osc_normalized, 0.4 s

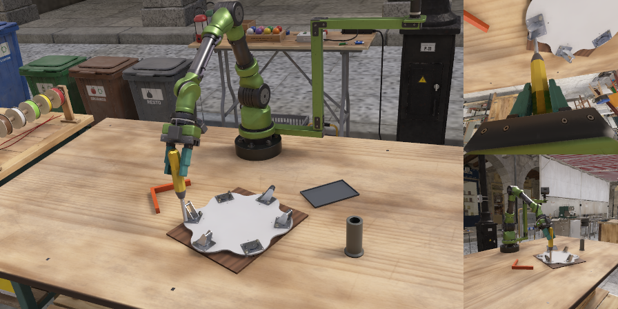R 501 -36 186, 57 1 -82, -2 100 0, 34. Camera 1436 589 783, -80 -39 -45, -39 92 -10

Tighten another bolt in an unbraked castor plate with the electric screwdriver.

[-0.004, -0.003, -0.006, 0.000, 0.000, 0.000, 0.99]
